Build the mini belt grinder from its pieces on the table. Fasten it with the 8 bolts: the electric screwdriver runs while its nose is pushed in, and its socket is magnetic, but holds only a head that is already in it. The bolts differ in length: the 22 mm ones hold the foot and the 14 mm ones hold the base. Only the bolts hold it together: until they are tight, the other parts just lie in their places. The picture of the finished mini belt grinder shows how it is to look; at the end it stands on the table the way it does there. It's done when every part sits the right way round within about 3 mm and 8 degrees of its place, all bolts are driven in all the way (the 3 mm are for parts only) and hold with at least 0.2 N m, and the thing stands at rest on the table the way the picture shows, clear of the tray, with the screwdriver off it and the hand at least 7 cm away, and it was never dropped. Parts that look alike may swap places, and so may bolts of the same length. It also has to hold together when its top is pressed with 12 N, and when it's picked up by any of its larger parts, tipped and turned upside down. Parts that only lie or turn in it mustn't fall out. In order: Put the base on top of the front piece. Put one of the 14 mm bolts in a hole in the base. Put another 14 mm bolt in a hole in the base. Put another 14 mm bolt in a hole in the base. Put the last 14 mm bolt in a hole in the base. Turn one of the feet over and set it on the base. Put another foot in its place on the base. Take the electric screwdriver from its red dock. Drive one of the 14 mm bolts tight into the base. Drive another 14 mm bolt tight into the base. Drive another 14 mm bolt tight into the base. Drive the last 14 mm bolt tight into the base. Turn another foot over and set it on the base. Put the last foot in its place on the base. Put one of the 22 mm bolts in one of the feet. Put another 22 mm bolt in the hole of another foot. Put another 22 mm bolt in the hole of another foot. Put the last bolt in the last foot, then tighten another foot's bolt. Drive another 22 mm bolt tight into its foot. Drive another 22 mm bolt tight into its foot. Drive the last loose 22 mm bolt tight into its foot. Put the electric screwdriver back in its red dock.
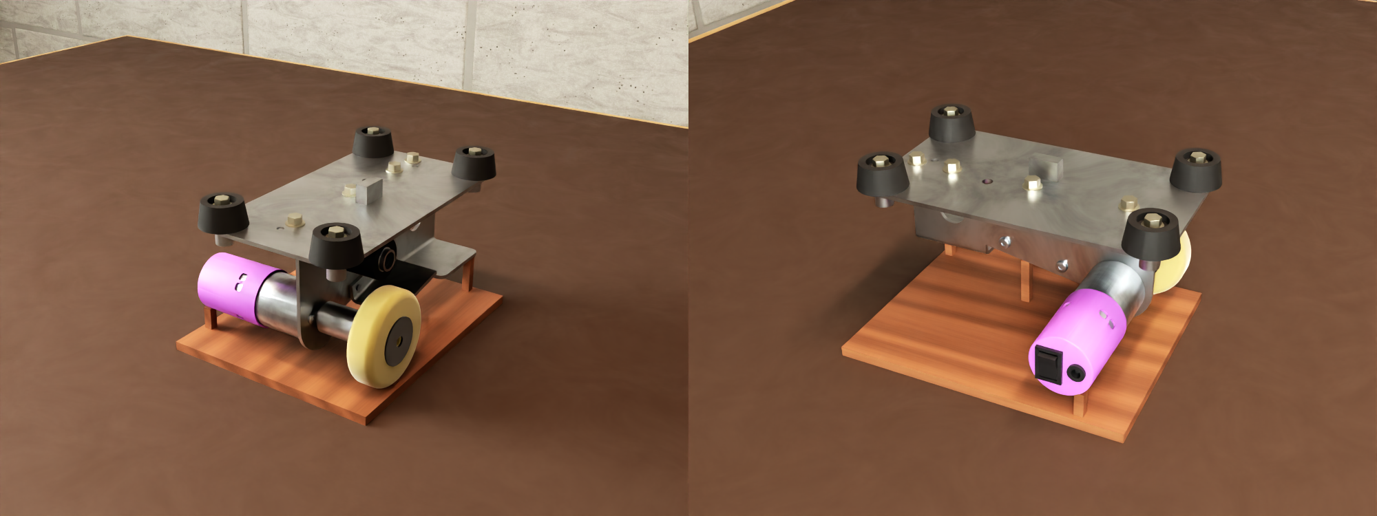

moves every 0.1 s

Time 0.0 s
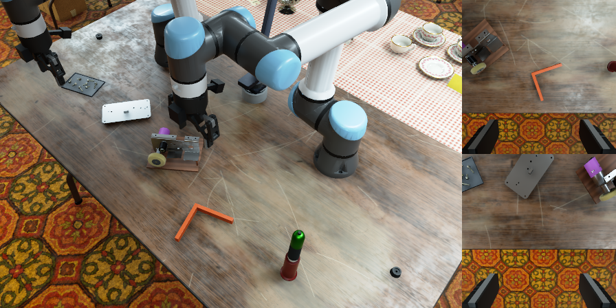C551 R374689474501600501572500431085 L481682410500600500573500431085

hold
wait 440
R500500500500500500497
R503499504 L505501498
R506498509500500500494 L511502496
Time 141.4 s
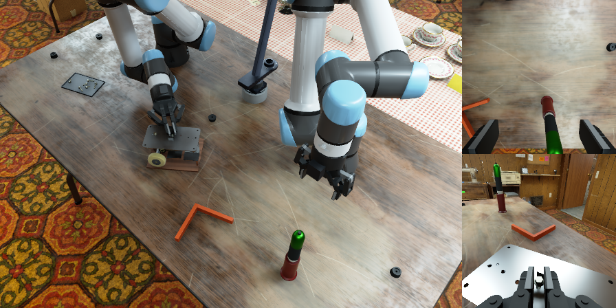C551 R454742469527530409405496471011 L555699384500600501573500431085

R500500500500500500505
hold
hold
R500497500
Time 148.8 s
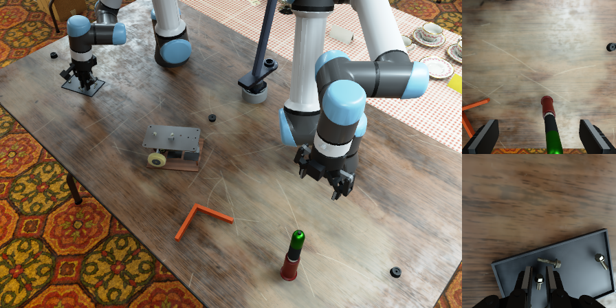C551 R359766552479598504422481559016 L555699384500600500573500431085

R500501500
hold
hold
R500500500500501500484
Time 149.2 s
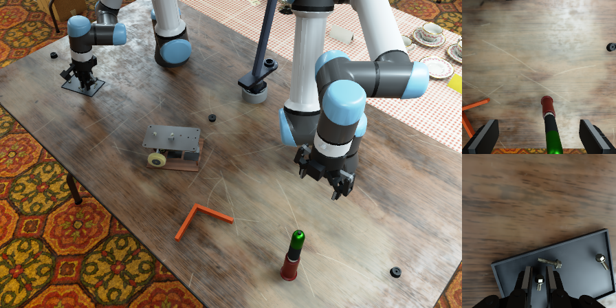C551 R359766552479598504422481559016 L555699384500600501573500431085

hold
hold
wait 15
R500499500
R500494500
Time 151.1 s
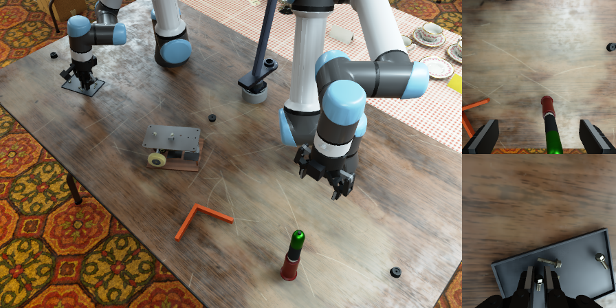C551 R359766552479598504422481560011 L555699384500600501573500431085

R501486499
R504476496501498500500
R509469492502496499500
R519467484506491498500
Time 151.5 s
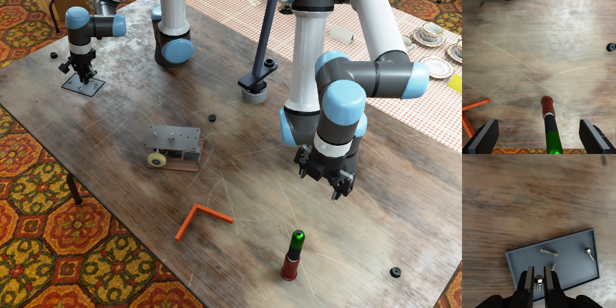C551 R362755549479598506420479556011 L555699384500600501573500431085

R529469476510484497500
R533474473513478495500
R534481472516474493500
R532487474517472491500
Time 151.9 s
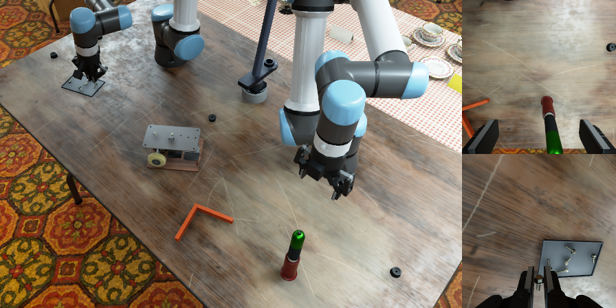C551 R376744537482596520405478520011 L555699384500600501573500431085

R531490476517471490500
R530492478516472488500
R531493479516472487500
R531495480516473486500
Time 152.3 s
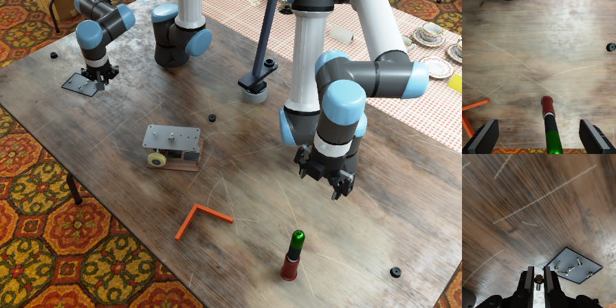C551 R389740528486592536404495474011 L555699384500600500573500431085

R531495480516473485500
R530495481515474484500
R530495481515475483500
R530495481515475482500
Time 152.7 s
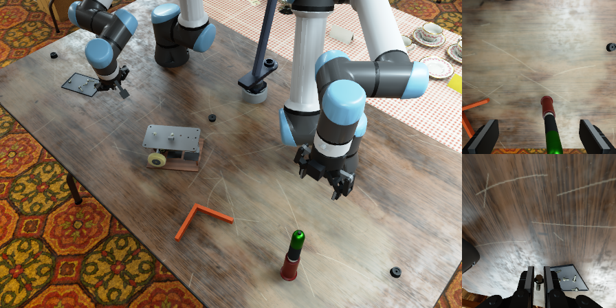C551 R402738519490585551424526441011 L555699384500600500573500431085

R530494482515476481500
R530494482515476479500
R529494482514477478500
R528495483514478478500
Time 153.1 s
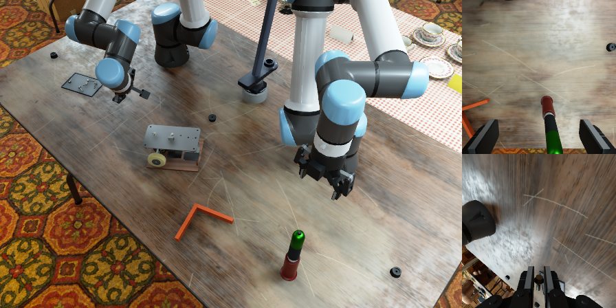C551 R415734511493576565462558428011 L555699384500600500573500431085

R527495482514479477500
R527495482514480476500
R526495482513481475500
R526495482513482473500
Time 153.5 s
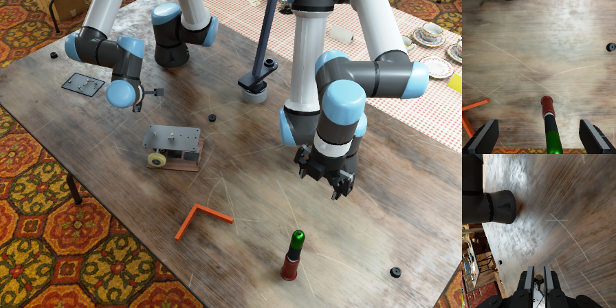C551 R426731504497564577508577436011 L555699384500600500573500431085

R525494481513482473500
R525495480513483472500
R524496480513485472500
R523497479513486471500
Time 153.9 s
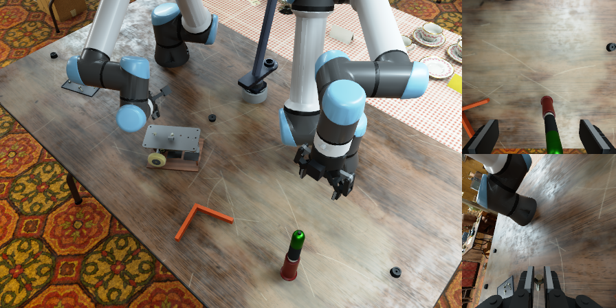C551 R437728495501550586554573457011 L555699384500600500573500431085

R523497479512487471500
R522498478512488470500
R522499478512489469500
R522500477512490468500
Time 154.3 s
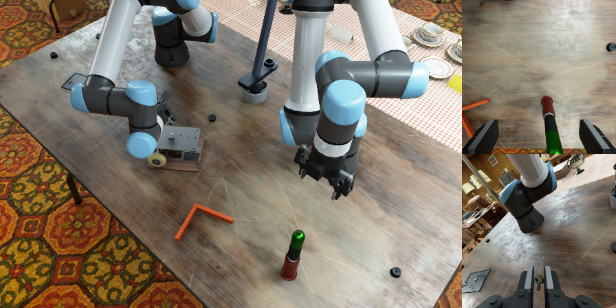C551 R447727485504535594588544480011 L555699384500600500573500431085

R523501475511491469500
R527504471511493469500
R532508469511494471500
R534513469509496477500
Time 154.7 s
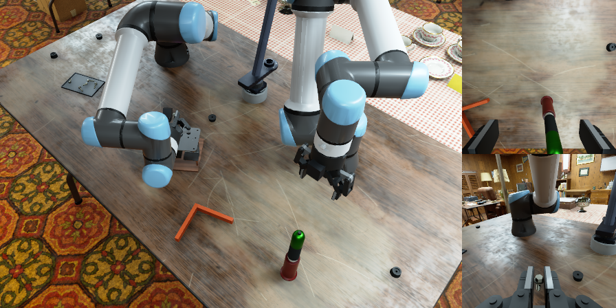C551 R459728472505520598600503494011 L555699384500600500573500431085

R531517473507498485500
R523521481505500491500
R513522490 L500500500
R505519496
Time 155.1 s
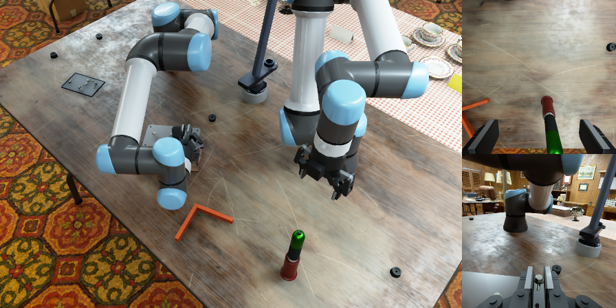C551 R467736464506514599600493495011 L555699384500600500573500431085

R502513499
R501506499
hold
R500501500
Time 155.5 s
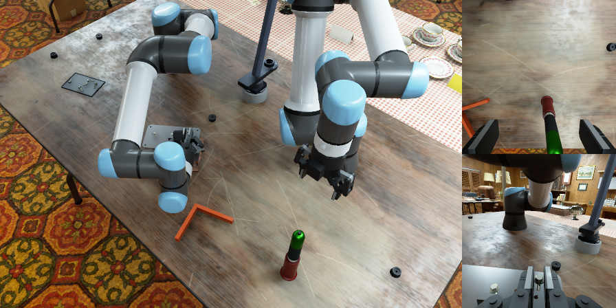C551 R468738464507514599600493494011 L555699384500600501573500431085

hold
hold
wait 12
R500503500
R499507500
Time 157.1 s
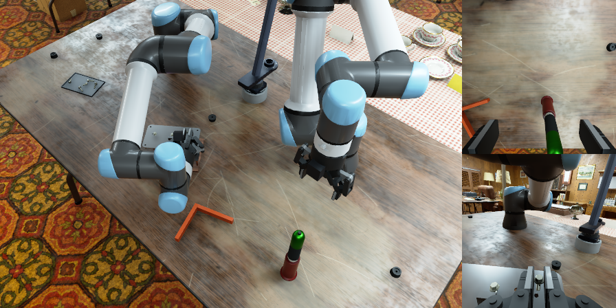C551 R468740464507514599600493494011 L555699384500600501573500431085

R499508500
R500505500
R500503500
R500503500
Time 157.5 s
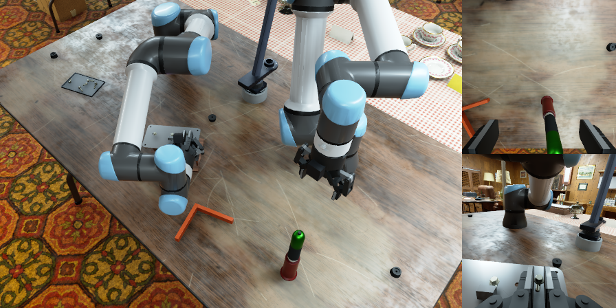C551 R467742464507514599600493494011 L555699384500600501573500431085

hold
hold
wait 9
R499502499
hold
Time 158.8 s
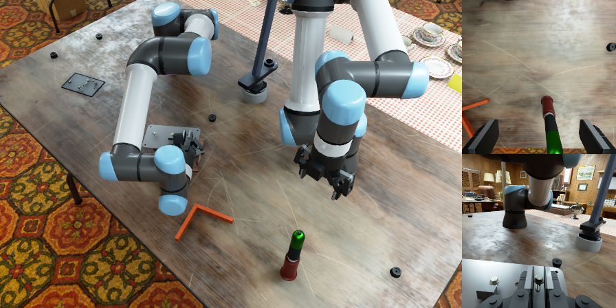C551 R467742464507514599600493494011 L555699384500600501573500431085

R499502499
hold
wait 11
R500501500
hold
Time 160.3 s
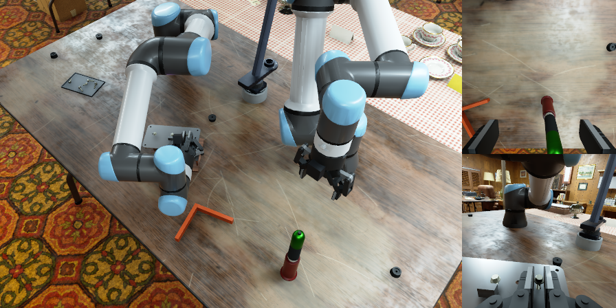C551 R467742464507514599600493494011 L555699384500600501573500431085

R501502500
hold
hold
hold
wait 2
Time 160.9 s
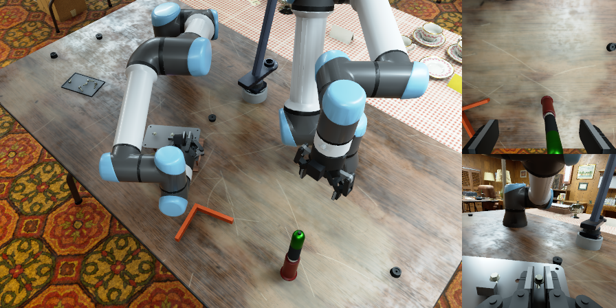C551 R467743464507514599600493494011 L555699384500600501573500431085

hold
hold
hold
hold
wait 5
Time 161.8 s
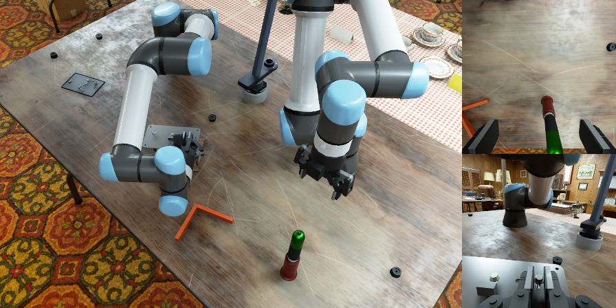C551 R467743464507514599600493494011 L555699384500600501573500431085

hold
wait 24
R500500500500500500514
R500500500500500500505
hold
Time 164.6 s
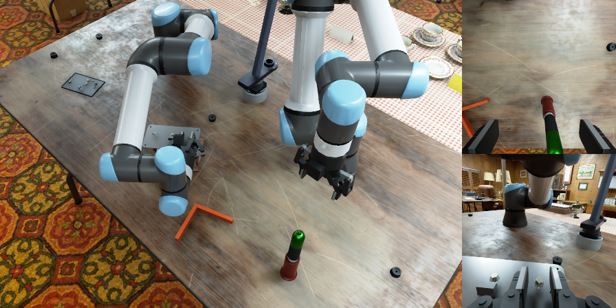C551 R467743464507514599600493494025 L555699384500600501573500431085

hold
hold
hold
hold
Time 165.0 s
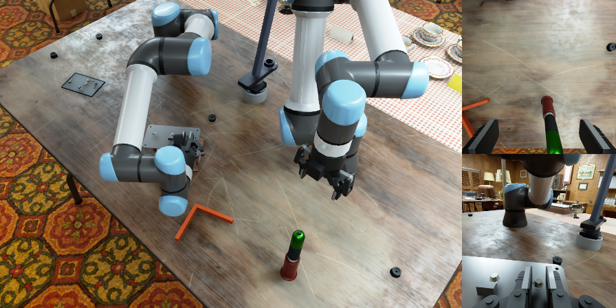C551 R467743464507514599600493494016 L555699384500600501573500431085

hold
R500498500
R500493500
R498487502
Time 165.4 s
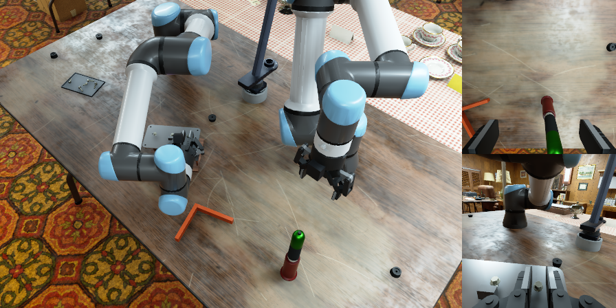C551 R467741464507514599600493494016 L555699384500600501573500431085

R492482506
R484480512499500501500
R475482521497501503500
R467486528495501505500
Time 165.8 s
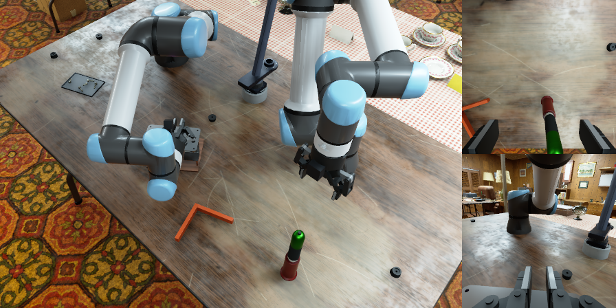C551 R459733472507517598600496493016 L555699384500600501573500431085

R462490531492501507500
R460493531488502510500
R460495531485503512500
R460496532483504514500
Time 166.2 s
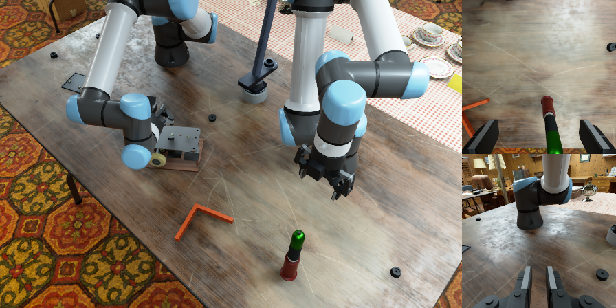C551 R442731486507534594599510489016 L555699384500600501573501431085

R460498532482505514500
R459499532481506514500
R460501532482507514500
R459502532482507514500
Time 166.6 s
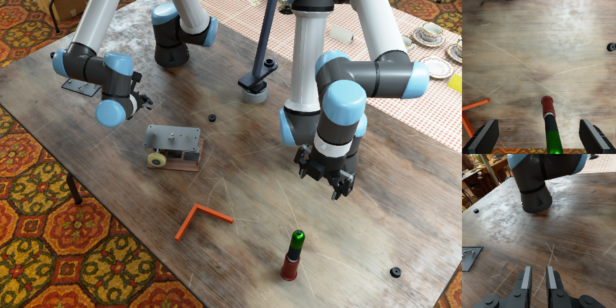C551 R424731501507557582593526474016 L555699384500600501573501431085

R460503531482508513500
R459503532482509513503
R460505531482509512500
R460506531482510511500
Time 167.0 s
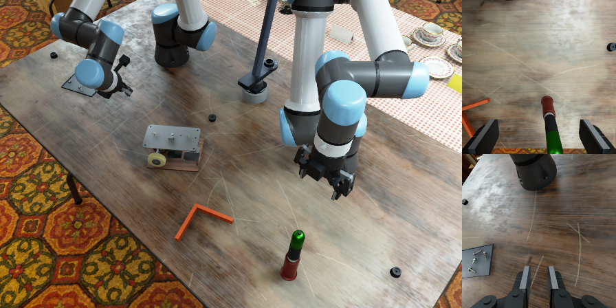C551 R407734515506577564582532453019 L555699384500600501573501431085

R460506531482511510500
R459507532482511510500
R460509532482511509500
R459510532482512509500
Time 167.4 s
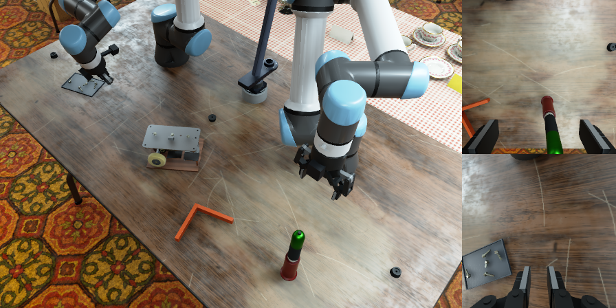C551 R389738530505591540568527431019 L555699384500600501573501431085

R460510531483513508500
R460511531483513507500
R461514532483513506500
R461516532484512505500
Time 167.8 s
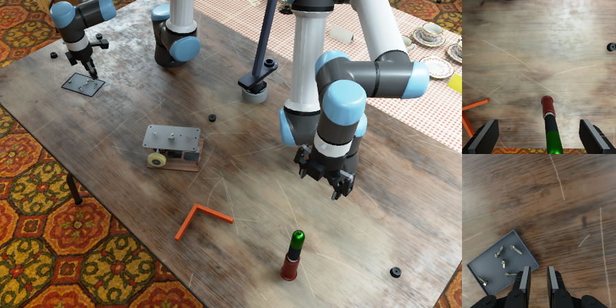C551 R373744544502599515549512414019 L555699384500600501573501431085

R462519531487511504500
R465523529490509502500
R469528525493506502500
R475529519495503502500
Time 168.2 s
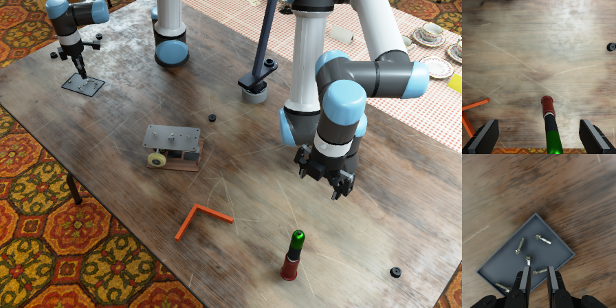C551 R359755555501600501538501408019 L555699384500600501573500431085

R485525512
R492521506
R496515501
R499510500
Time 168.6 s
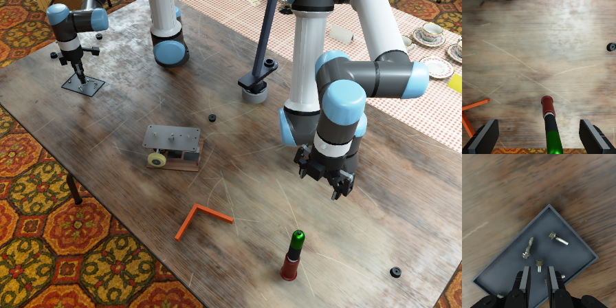C551 R356763558500600500538500408019 L555699384500600500573500431085

R500505500
hold
hold
R499500500500501500500
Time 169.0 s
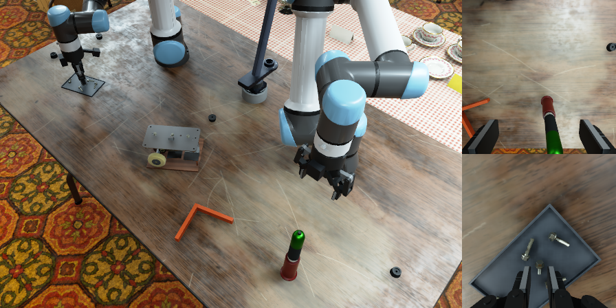C551 R356764558500600500538500408019 L555699384500600501573500431085

hold
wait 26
R500501500
R500504499
R500506499
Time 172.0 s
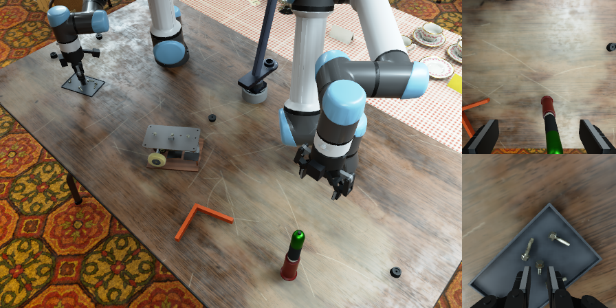C551 R356764558500600500537500407019 L555699384500600501573500431085

R500507499
R500505500500499500500
R500503500
R502502500
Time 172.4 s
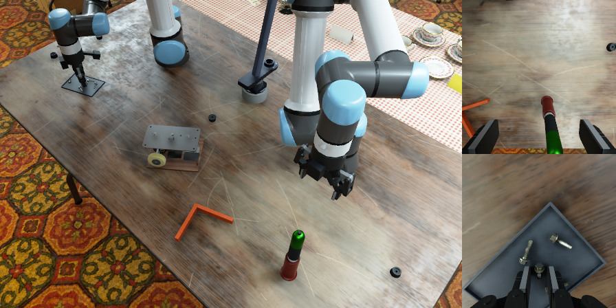C551 R356767557500600500538500408019 L555699384500600501573500431085

R504501501
R505500502
R505500503
R505500503
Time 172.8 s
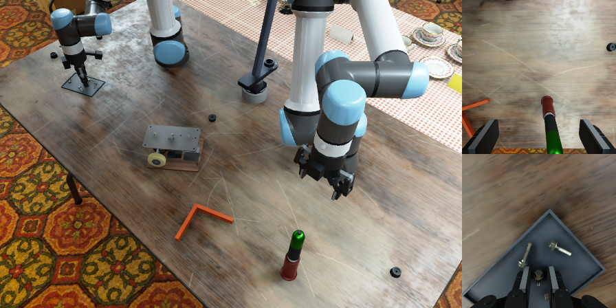C551 R358767558500600500538500408019 L555699384500600501573500431085

R505500502
R503501501
hold
hold
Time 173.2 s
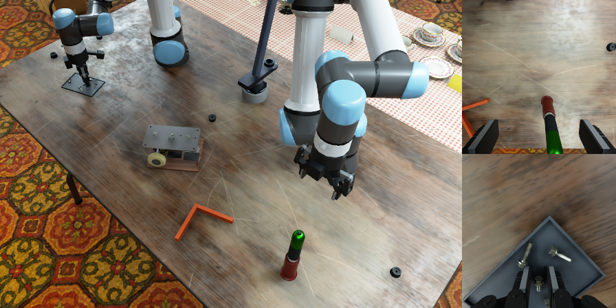C551 R359767559500600500538500408019 L555699384500600501573500431085

R500500500500500500481
hold
hold
hold
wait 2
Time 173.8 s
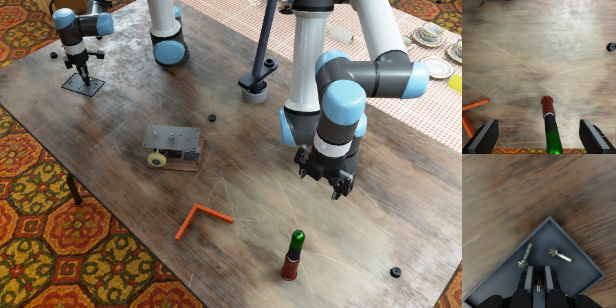C551 R359767559500600500538500408011 L555699384500600501573500431085

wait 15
R500498500
R501492500
R502483499
R506473496
